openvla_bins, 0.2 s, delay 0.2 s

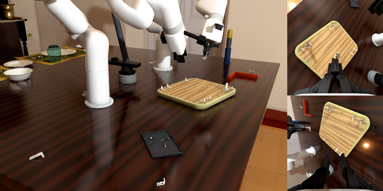R 152 -165 1089, 30 54 78, -27 84 -48, 28. L 298 -213 1272, -28 94 -20, -95 -31 -11, 0. Camera 454, 0 -93 -35

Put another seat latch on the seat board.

101 143 107 117 121 125 80 122 131 135 151 83 127 0
